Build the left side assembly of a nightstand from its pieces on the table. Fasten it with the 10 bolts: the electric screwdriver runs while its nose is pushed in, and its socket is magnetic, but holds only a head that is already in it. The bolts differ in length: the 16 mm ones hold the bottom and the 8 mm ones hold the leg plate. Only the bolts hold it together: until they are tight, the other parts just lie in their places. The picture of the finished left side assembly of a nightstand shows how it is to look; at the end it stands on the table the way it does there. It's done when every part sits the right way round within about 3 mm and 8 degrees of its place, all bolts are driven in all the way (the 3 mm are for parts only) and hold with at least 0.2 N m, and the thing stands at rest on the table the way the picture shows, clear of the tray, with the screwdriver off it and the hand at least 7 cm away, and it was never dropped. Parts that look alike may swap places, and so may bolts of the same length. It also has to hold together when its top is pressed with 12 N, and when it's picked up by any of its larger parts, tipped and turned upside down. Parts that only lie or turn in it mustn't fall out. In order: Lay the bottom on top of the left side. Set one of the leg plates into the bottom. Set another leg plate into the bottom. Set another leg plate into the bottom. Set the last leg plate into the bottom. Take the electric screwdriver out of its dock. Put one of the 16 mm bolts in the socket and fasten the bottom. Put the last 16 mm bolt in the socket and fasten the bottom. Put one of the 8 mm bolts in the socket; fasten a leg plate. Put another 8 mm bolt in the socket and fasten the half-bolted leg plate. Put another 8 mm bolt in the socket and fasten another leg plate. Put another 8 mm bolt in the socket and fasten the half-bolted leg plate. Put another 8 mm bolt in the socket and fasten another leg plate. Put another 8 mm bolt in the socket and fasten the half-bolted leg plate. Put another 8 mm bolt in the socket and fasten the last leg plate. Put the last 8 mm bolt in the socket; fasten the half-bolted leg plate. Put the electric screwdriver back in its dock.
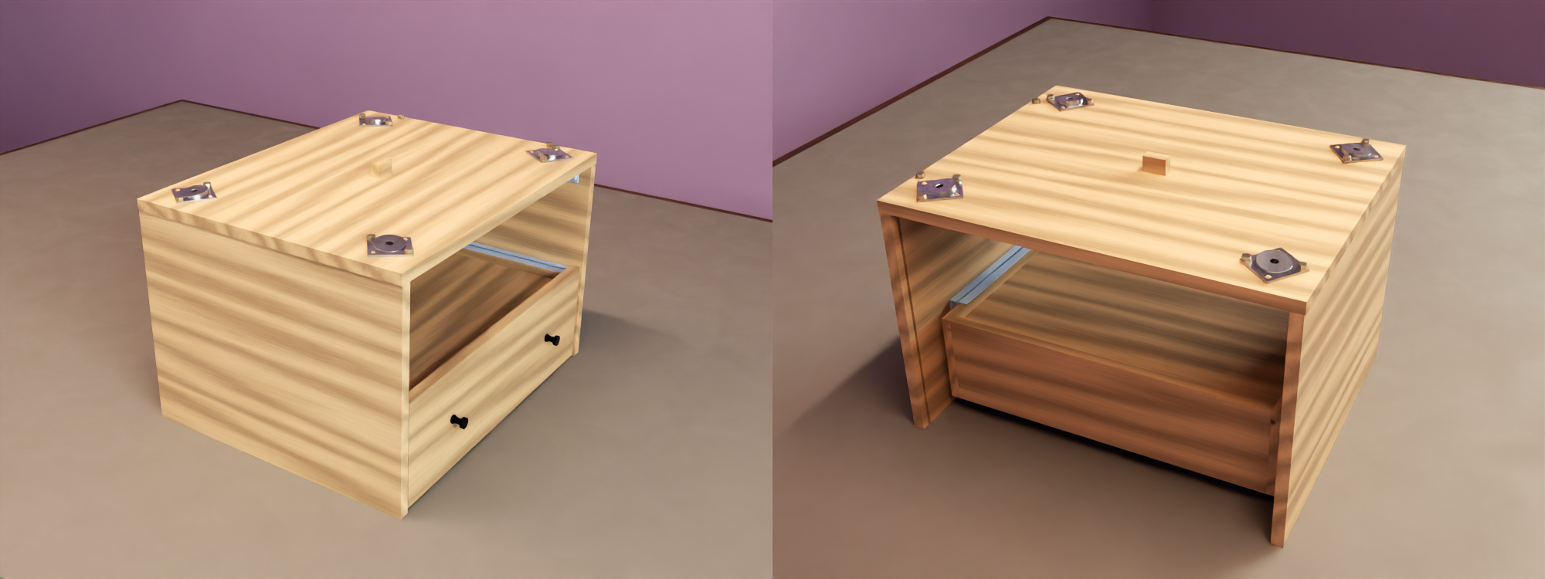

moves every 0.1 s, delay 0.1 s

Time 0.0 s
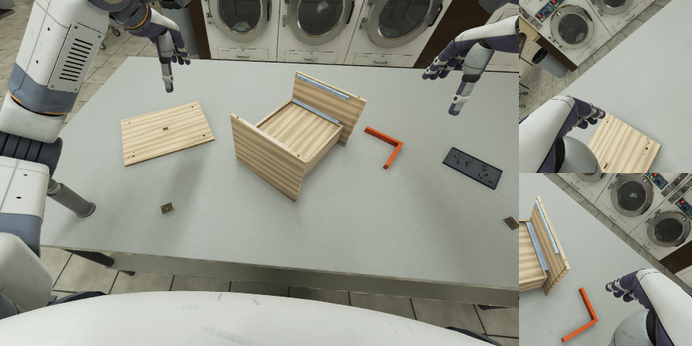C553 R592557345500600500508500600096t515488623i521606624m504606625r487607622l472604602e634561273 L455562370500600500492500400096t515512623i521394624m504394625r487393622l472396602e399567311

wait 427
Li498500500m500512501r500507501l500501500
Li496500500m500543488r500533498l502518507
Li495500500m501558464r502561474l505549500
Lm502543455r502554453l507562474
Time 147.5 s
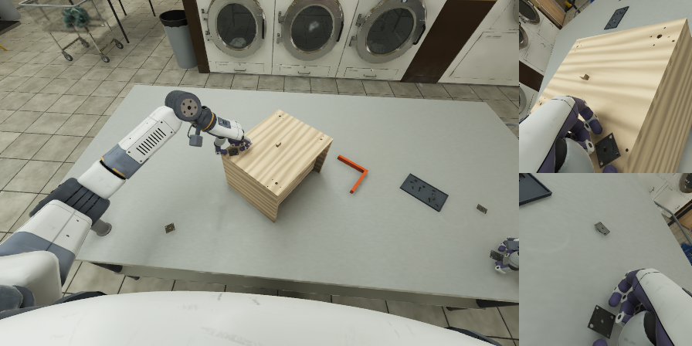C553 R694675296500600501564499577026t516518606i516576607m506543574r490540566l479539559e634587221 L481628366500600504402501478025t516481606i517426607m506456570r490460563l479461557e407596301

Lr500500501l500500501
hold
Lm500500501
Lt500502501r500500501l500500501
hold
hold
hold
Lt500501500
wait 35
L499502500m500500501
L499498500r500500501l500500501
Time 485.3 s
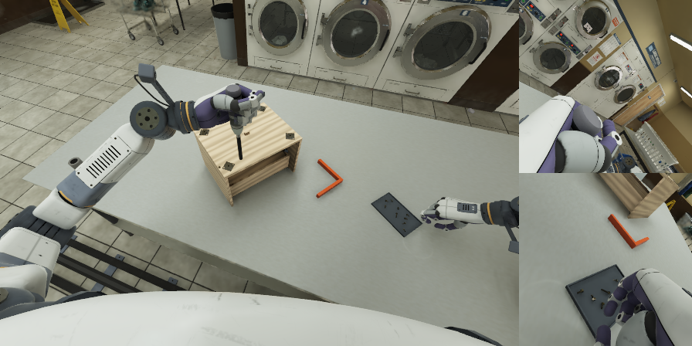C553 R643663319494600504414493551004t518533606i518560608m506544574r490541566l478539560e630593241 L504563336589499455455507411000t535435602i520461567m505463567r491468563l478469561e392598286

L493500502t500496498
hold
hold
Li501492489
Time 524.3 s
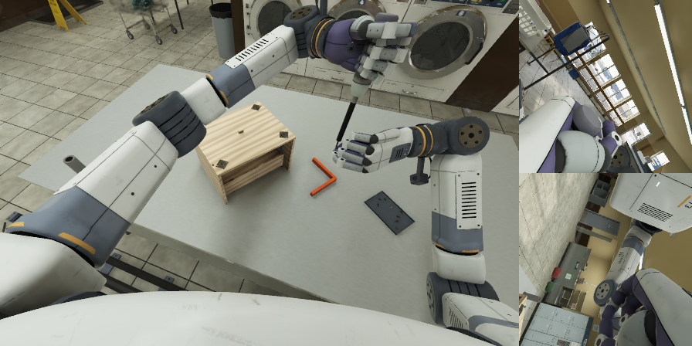C553 R542582329420528554441484421000t518541605i519553607m506544564r490543557l478541552e600617261 L544529321486481403401503513000t534435602i520461567m506463567r491467563l478469561e462563325

R513496492498502500500t500494501i499505500m500499507l501498506 L495487505501497500500t499496497
R517497492495506500500t500493501i499507500m500499505r500498507l500498504 L487487511501492500500m500492490e483502502
R517500494491509499500l501498504 L477489517502487501500e472511502
R515503498488512499500m500500502r500499504l500499503 L469493521502484501500m499492490e465518500
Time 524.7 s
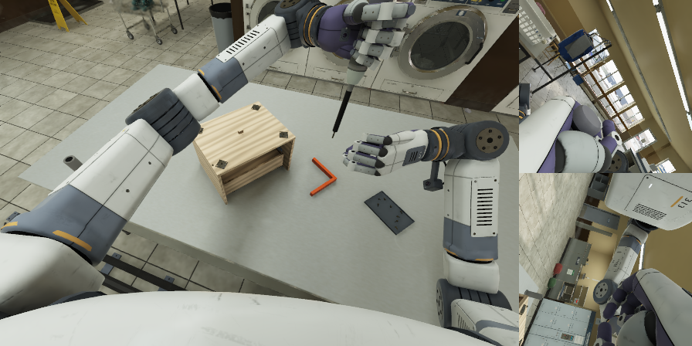C553 R547581326422530556438481424000t518537606i519557607m506543569r490541561l479540556e603617257 L542525323491481402400503508000t535435602i521461567m506463567r491467563l479469561e459562326

R513505502487514499500m500500502l500500502 L466496524502482501500i501492490e462519498
R513504502487515499500m500500502r500500502l500500502 L467496524502481501500
R514505502487515499500m500500502 L468496523503481501500t500496498e461511495
R514505501486515500500m500500502 L468496522503481501500r498489490e466513493
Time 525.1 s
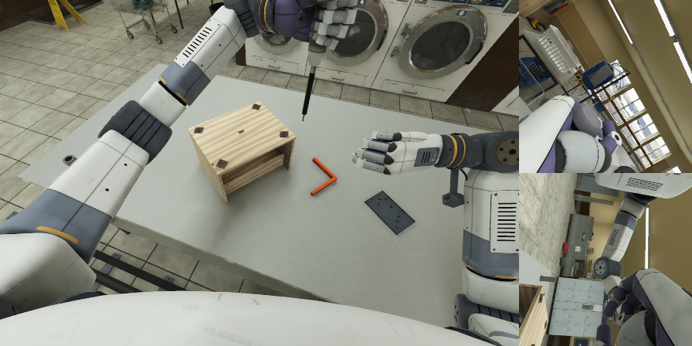C553 R555583327436543564423469444002t518534606i518560607m507543571r490540566l479539559e608616250 L528522334520484403402501480000t535435601i520461567m505463567r491467563l478469561e444569325

R514505501486514500500m500500502 L467496522502481501500e471515491
R514505502487514499500m500500502 L466496523502481501500i500493489
R513505503487514499500 L466496523502482501500
R513505502487515499500 L466497523502482502500
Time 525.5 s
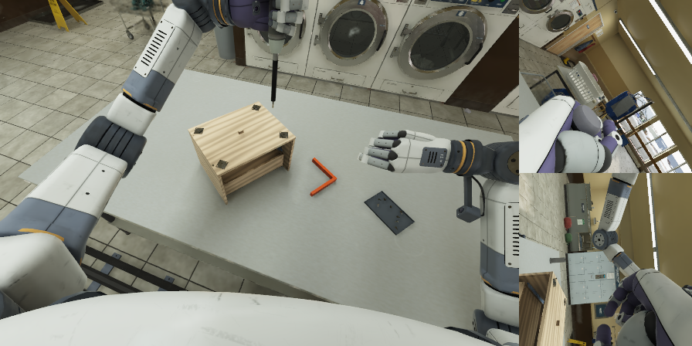C553 R560586328448555566415461465002t518534606i518560607m507543573r490540566l479539559e611615243 L517521343543487411410501457000t535435602i520461567m505463567r490467563l478469561e430575322

R514505502486515499500 L467496522502481502500
R514505502486515500500 L467496522503481501500
R514505503487515500500 L468497521503481501500t499496498i501493489
R514505503487514499500 L468497521502481501500
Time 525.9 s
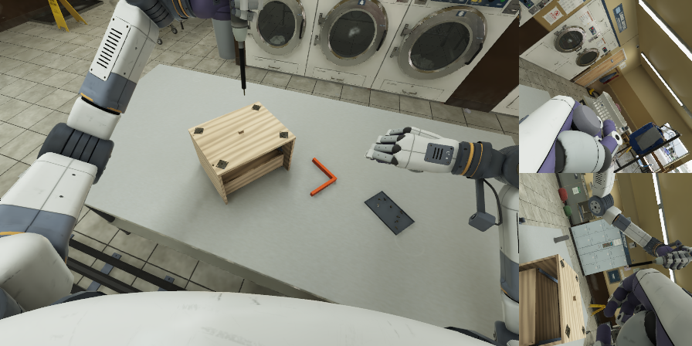C553 R567589329464570562410457496002t518534606i518560607m507543574r490540566l479539559e616612239 L502520354568491427427501431000t535435602i520461567m505463567r490467563l478469561e416574317

R514505503487514499500 L468497520502481502500r499489491
R514504503487514499500 L467496521502481502500
R514504503486515499500 L468496521502482502500
R514505503486515499500 L469496521502481501500
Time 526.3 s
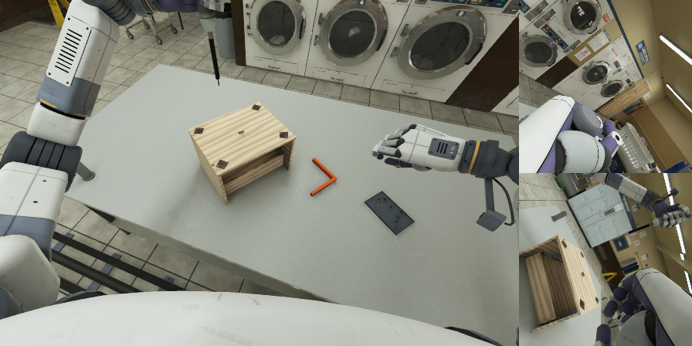C553 R574591330477581554411460522002t518534606i518560607m507543574r490540566l479539559e620607236 L489519364586494449449502414000t535435602i520461567m505463567r491467563l478469561e404574311

R514505504487514499500 L470497521503481501500t499495497e475492484
R514505504487514499500 L469497521502481502500
R514505504487515499500 L468496520502481502500
R514506504486515499500 L469496520502481501500m500492490
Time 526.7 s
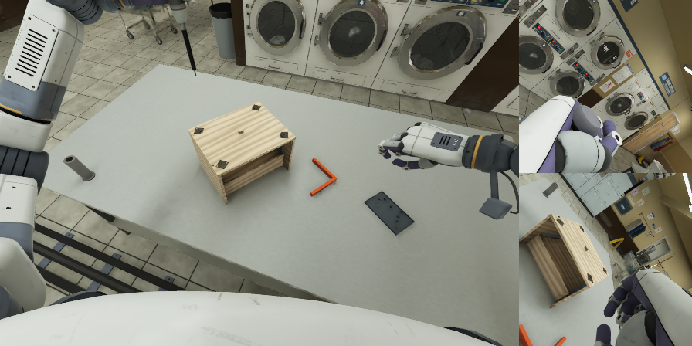C553 R580594331488591540418468548002t518534606i518560607m507543574r490540566l479539559e625602237 L477518374596497473474504404000t535435602i520461567m505463567r491467563l478469561e393571305

R515505504486515499500 L471497520502482501500
R515505504487514499500 L474497519502483502500i502493489
R515505504487514499500 L479497515502486502500
R516506504487514499500 L484497510501490501500
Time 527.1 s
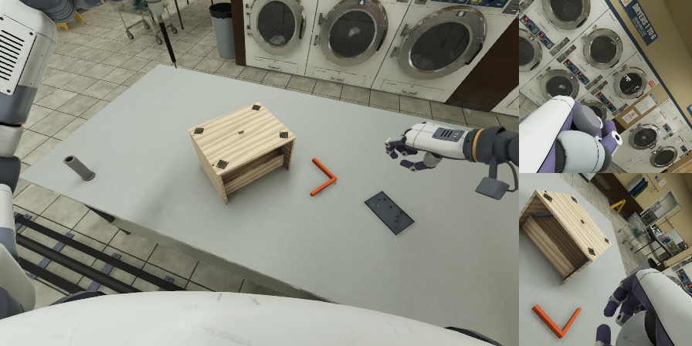C553 R586596332495597525429479567002t518534606i518560607m507543574r490540566l479539559e629596239 L466517382600498496496506400000t535435602i520461567m505463567r491467563l478469561e386568299

R515506504487514499500e505491512 L491499506500494501500
R513506504488513500500 Li501493489
R511504503490511500500 Ll500492488
R509503502493508499500
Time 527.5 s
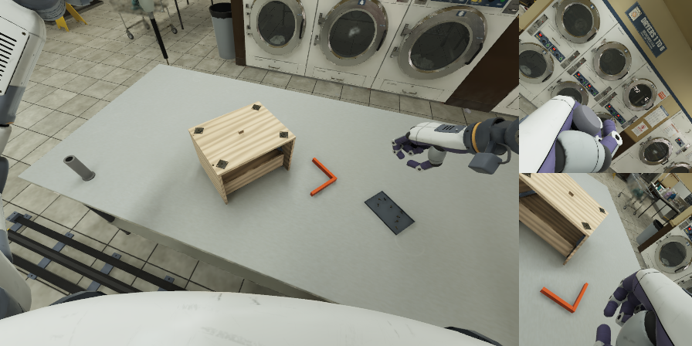C553 R593599333499600505445495584002t518534606i518560607m507543574r490540566l479539559e632592244 L461516386600499506506507400000t535435602i520461567m505463567r491467563l478469561e384566297

R505501501496504499500 Lt498496496
R501501500498502500500
hold
hold
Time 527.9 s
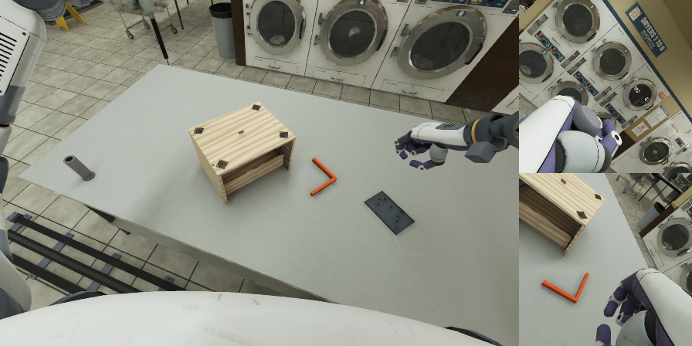C553 R594600333500600500451500587002t518534606i518560607m507543574r490540566l479539559e632590246 L462516385600499506506507400000t534434601i520461567m505463567r491467563l478469561e384566297

Lt499496498
Lr499489490
hold
R500502499 L500502499t499496498
R500508500e500509500 L500508499i500493489
R500516500e500517501 L500516500
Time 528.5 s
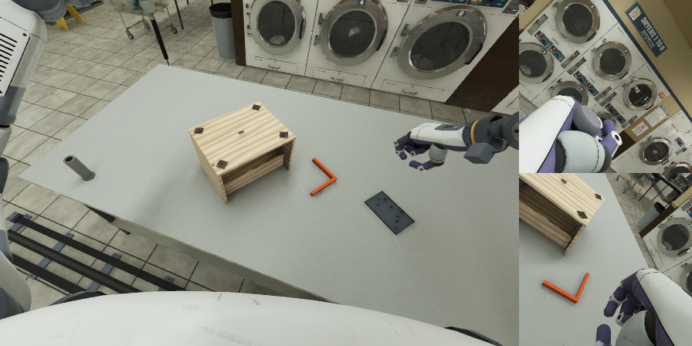C553 R594600333500600500450500587002t518534606i518560607m507543574r490540566l479539559e632590246 L462517385600499506506507400000t535435602i520461567m505463567r491467563l478469561e384566297

R500523500e501524501 L500523501e499522500
R501527500e501528500 L501527501r499489491e499526500
R501532500e501533501 L500531499i501493489e499531500
R500533500e502535501 L500532499e499533501
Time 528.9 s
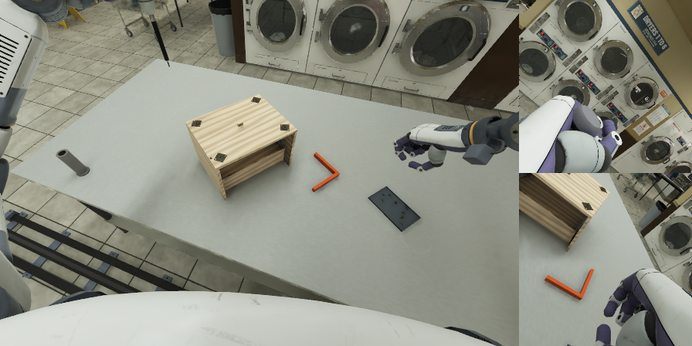C553 R594601333500600500450500587002t518534606i518560607m507543574r490540566l479539559e632590246 L462518386600499506506507400000t535435602i520461567m505463567r491467563l478469561e384565297

R500534499e503536502 L500533499e499534501
R500532499e505535503 L501531500e498532502
R500528500e507532504 L500527500e497529502
R500524500e509528504 L500523500e496524503
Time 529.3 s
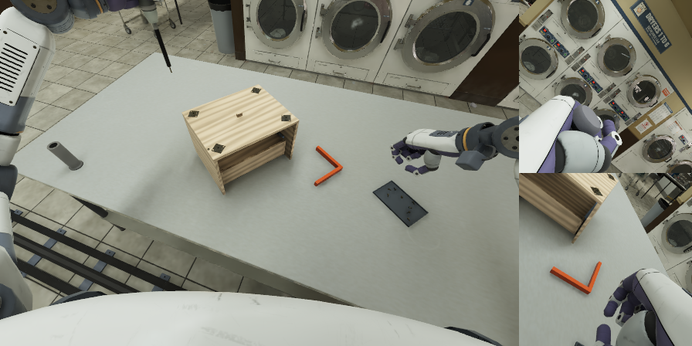C553 R594604333500600500450500587002t518534606i518560607m507543574r490540566l479539559e630594245 L462521385600499506506507400000t535435602i520461567m505463567r491467563l478469561e385570296

R500516499e510521505 L500516499e496518503
R500509499e509514504 L500508499
Le497503502
L500499500
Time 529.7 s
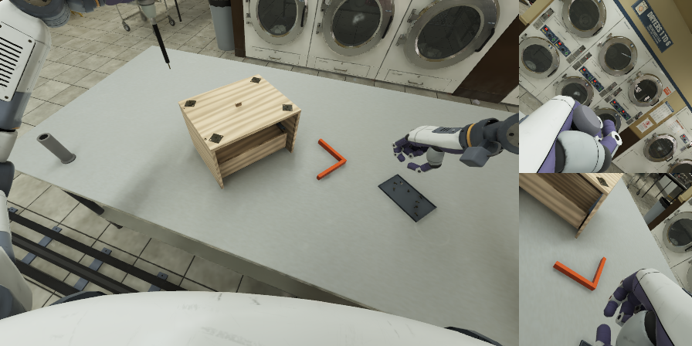C553 R594601333500600500450500587002t518534606i518560607m507543574r490540566l479539559e631591246 L462518385600499506506507400000t535435602i520461567m505463567r491467563l478469561e385567297

hold
hold
hold
Lt499497498
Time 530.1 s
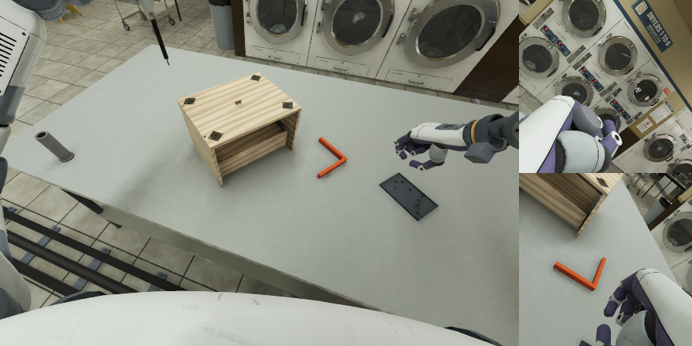C553 R594600333500600500450500587002t518534606i518560607m507543574r490540566l479539559e632591246 L462517385600499506506507400000t535435602i520461567m505463567r491467563l478469561e384565297

Li502493489
hold
Lm501492490
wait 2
Li501493489
hold
R502503500500498500500 L500504500m500492490
R504507501500496500500 L501511500
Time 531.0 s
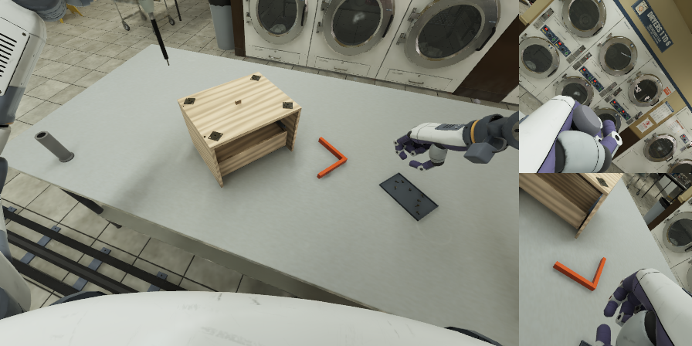C553 R594600333500600500450500587002t518534606i518560607m507543574r490540566l479539559e632591246 L462517385600499506506507400000t535435602i521461567m506462567r491467563l478469561e384565297

R508515503501492501500 L501523500t499496498m499492490
R512523505501487501500 L500533500
R515530506501483501500 L500540500i500493489
R516533507501482501500 L501541500
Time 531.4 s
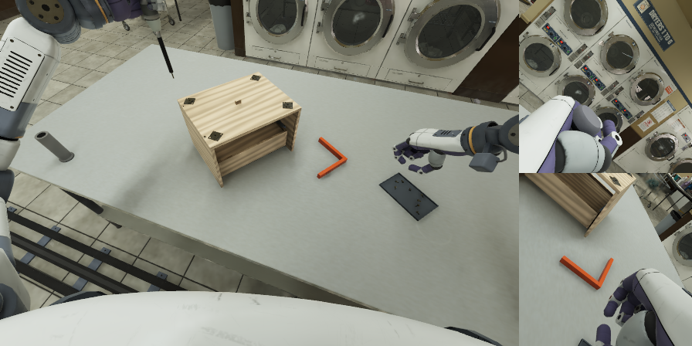C553 R598607335499600501438499579002t518534606i518560607m507543574r490540566l479539559e631592245 L462527386600499506506507400000t535435602i520461567m505463567r491467563l478469561e383570295

R516534508501481502500 L501537500
R517534508502481502500 L500531500
R517533507502481501500 L500523500e499510494
R516533506501481501500 L500516499
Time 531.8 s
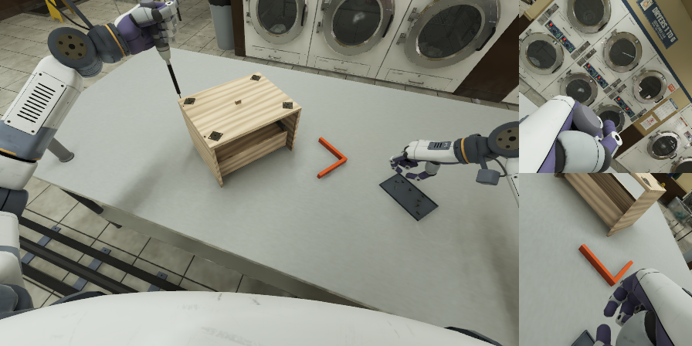C553 R605621338496600502419496559002t518534606i518560607m507543574r490540566l479539559e629595247 L462542386600499506506507400000t535435602i520461567m505463567r491467563l478469561e384579291

R516532507501481501500 L499508499t500496497
R516531507502482501500 L500503500
R513528506502485501500
R510525504501489500500 L500500500t499496497i501493489
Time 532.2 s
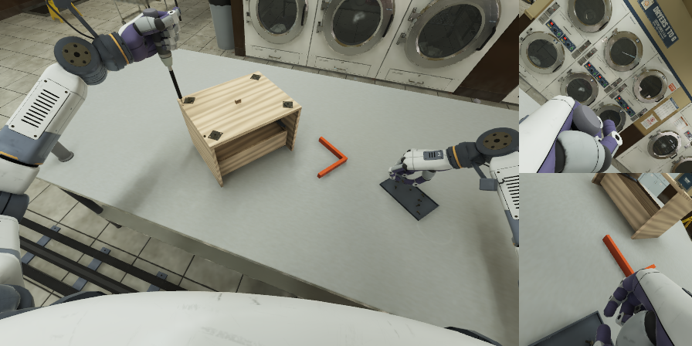C553 R611634341493600502407493536002t518534606i518560607m507543574r490540566l479539559e626597255 L462545386600499506506507400000t535435602i520461567m505463567r491467563l478469561e384580289

R507521502500493500500
R504517501
R501513501
R500511500
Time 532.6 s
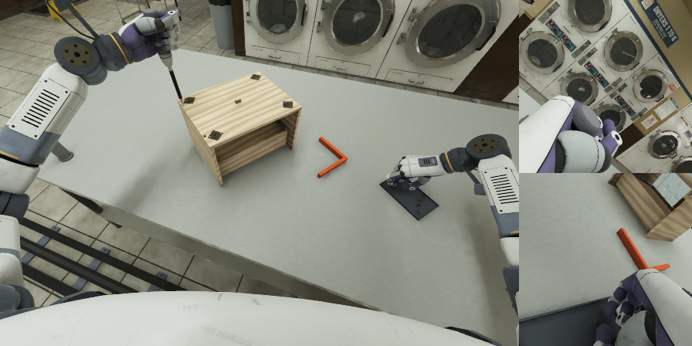C553 R614642342493600502404492528002t518534606i518560607m507543574r490540566l479539559e623598260 L462545386600499506506507400000t535434601i520461567m505463567r491467563l478469561e384580289

R500507500
hold
hold
hold
Lr498489490
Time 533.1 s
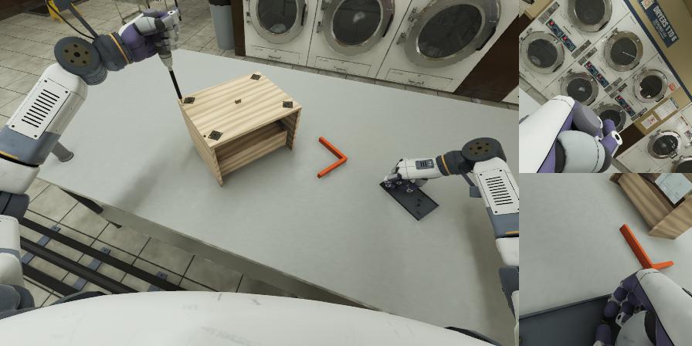C553 R614645342493600502404493528002t518534606i518560607m507543574r490540566l479539559e622599260 L462545386600499506506507400000t535434601i520461567m505463567r491467563l478469561e384580289

Li502493488
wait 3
Lt499497498
Li501493489
hold
Lm500492489
hold
Lr499489491
hold
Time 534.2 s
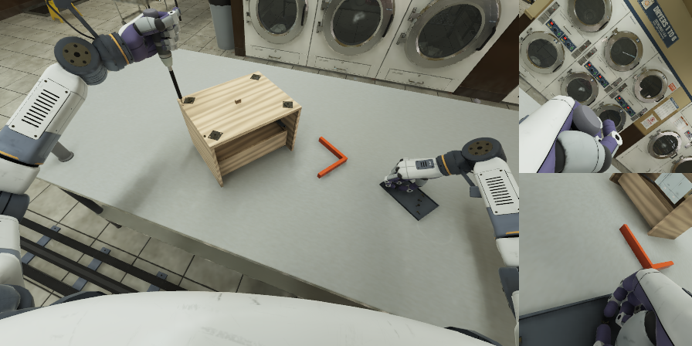C553 R614645342493600502404493528002t518534606i518560607m507543574r490540566l479539559e622599260 L462545386600499506506507400000t535435602i520461567m505463567r490467563l478469561e384580289

hold
Li500493489
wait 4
Lm500492490
Li501493489
hold
hold
Lt498496499
hold
hold
Lt499496497
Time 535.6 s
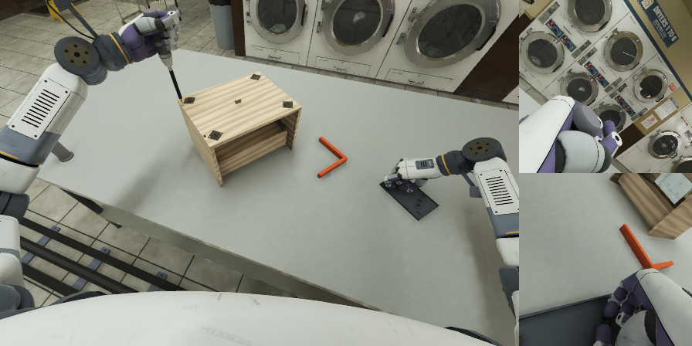C553 R614645342493600502404493528002t518534606i518560607m507543574r490540566l479539559e622599260 L462545386600499506506507400000t534435603i520461567m505463567r491467563l478469561e384580289

hold
hold
hold
Lt499496497
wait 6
Lr499489491
hold
hold
Li502493489
hold
hold
hold
hold
Lt499496498
Li501492489
hold
hold
hold
hold
hold
Lt499496497i501492490
hold
hold
hold
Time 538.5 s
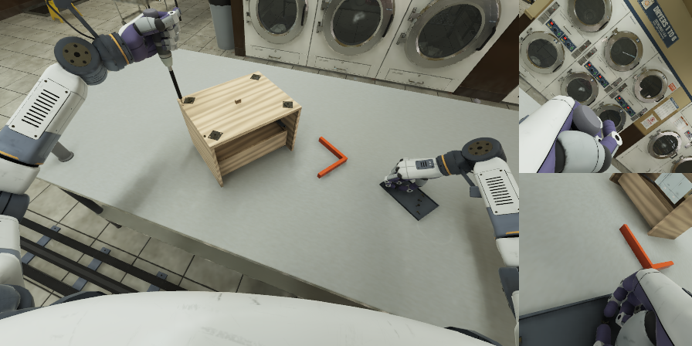C553 R614645342493600502404493528002t518534606i518560607m507543574r490540566l479539559e622599260 L462545386600499506506507400000t535435602i520461567m506463567r491467563l478469561e384580289

Lr499489490
hold
Li500493489
hold
hold
Lt500496497
Li501493489
hold
hold
hold
hold
Lt499496498
hold
hold
Li501493489
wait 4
Lr498489491
hold
R500501499
R500502499
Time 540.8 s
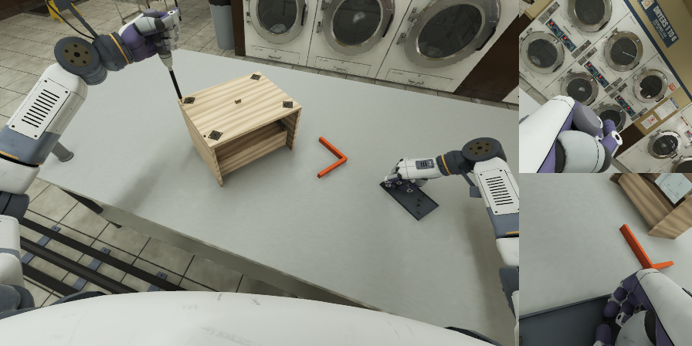C553 R614645342493600502404493528002t518534606i518560607m507543574r490540566l479539559e622599260 L462545386600499506506507400000t535435602i520461567m506463567r490467563l478469561e384580289

R500503499
R500504500 Lr499489491
Rt500502499i500498499m500501499r500500499l500501499
Rt500503499i500496499m500500497r500500497l501500497
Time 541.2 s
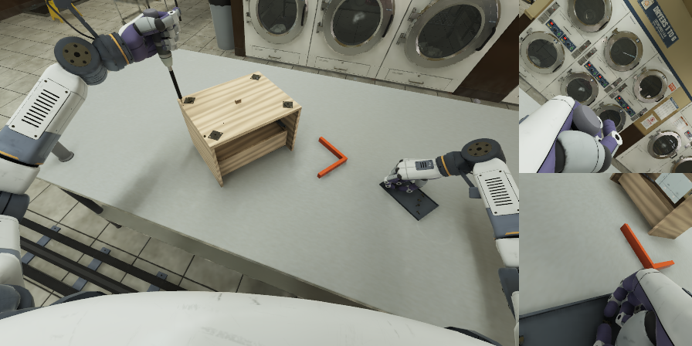C553 R614645342493600502404493528002t518535605i518560607m507543574r490540566l479539559e622599260 L462545386600499506506508400000t535435602i520461567m506463567r491467563l478469561e384580290

Rt500503499m500500497l501500497
Rt500501500i500498499m500500497r500500497l501500497 Lt498497498
R500502500t500502500i500498499m500500497r500500497l500500497
R501503501m500500497r500500497
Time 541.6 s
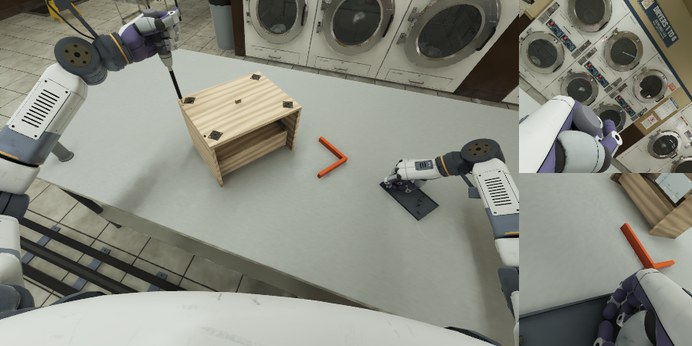C553 R614646342493600502404493528000t518538604i519556606m507543570r490540563l479539556e622599260 L462545386600499506506507400000t535435602i520461567m506463567r491467563l478469561e384580289

R501503503i500499500m500500497r500500497l500501498
R501502503t500501501i500499501m500500497r500500497l500501498
R500502503i500499501m500500497
R500503502m500501498r500501498l500501499
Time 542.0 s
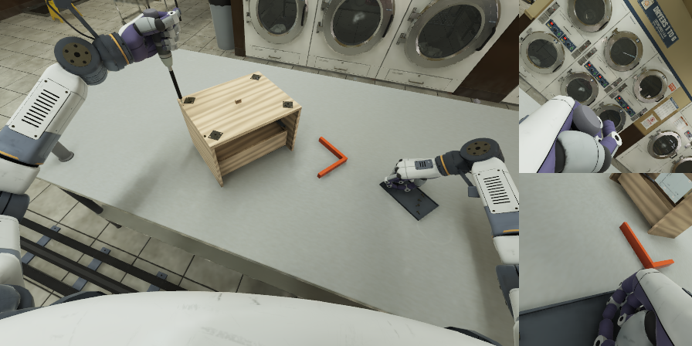C553 R614646343493600502404493528000t518540604i519554606m507543566r490540559l479540553e622599261 L462545386600499506506507400000t534435602i520461567m506463567r491467563l478469561e384580290

Rt500501500i500499500m500501498
Rl500501499
Rr499501499
hold
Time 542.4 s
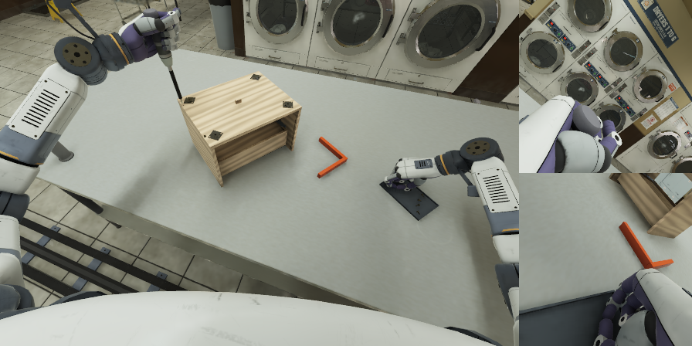C553 R614646344493600502404493528000t518540604i519554606m507544564r490541558l479541552e622599262 L462545386600499506506508400000t534435602i520461567m506463567r491467563l478469561e384580290

Rr499501499 Lt499496497
Rr500501499
hold
Lr499489490
Re493506503 Li502493489
hold
R500503501
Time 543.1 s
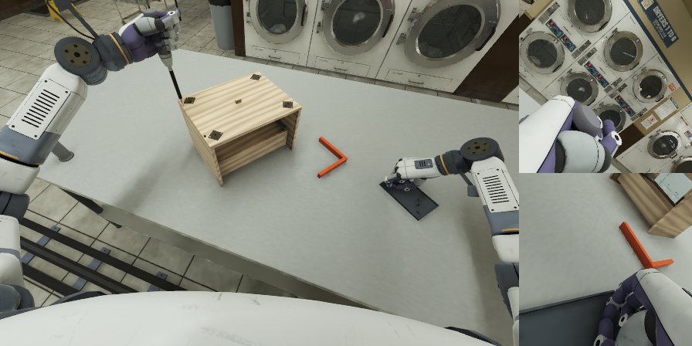C553 R614646344493600502404493528000t518540604i519554606m507544564r490542557l478541551e621600262 L462545386600499506506508400000t534435601i520461567m506463567r491467563l478469561e384580290

hold
Lt500497498
Li501493489
hold
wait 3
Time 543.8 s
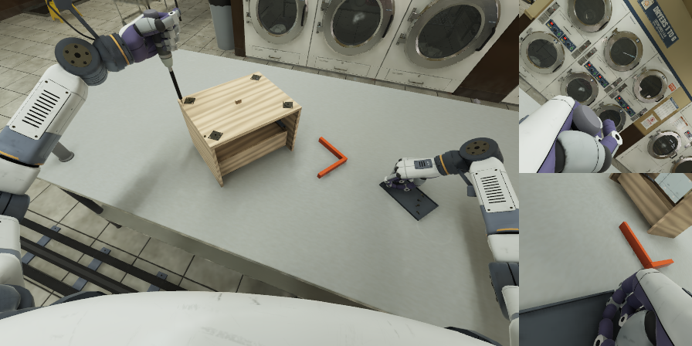C553 R614646344493600502404493528000t518540604i519554606m507544564r490542557l478541551e620600263 L462545386600499506506508400000t535435601i521461567m506463567r491467563l478469561e384580290

Li500493489
hold
Lt499497499r499489491
hold
hold
Lm499492490
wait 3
Lt499496497i501493488
hold
hold
Rt500502500 Lm500492490
hold
hold
